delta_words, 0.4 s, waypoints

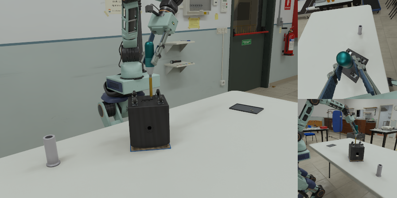R -1 125 961, -37 82 -44, -78 0 63, 35. Base. Camera 1216, -1 28 96, 100 5 0

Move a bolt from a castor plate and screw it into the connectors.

R down 4 tipaway 0 close 10 B500500500
